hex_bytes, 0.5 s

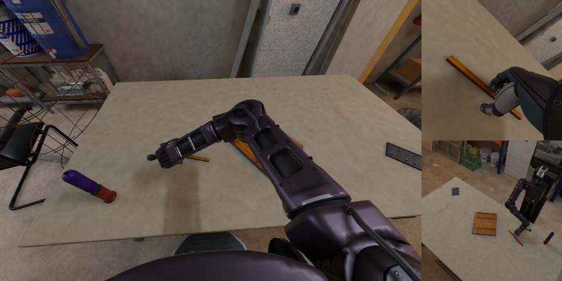R -126 561 332, 0 100 1, 19 -1 98, 34, tips 12 16 104, 18 63 105, 3 63 105, -10 64 102, -23 65 92. Base. Head -4 53. Camera 583, 0 79 61, 100 0 0

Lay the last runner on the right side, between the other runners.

7F285E8298008008008E880080080080681180A80280E805800800800800800800800800800800800
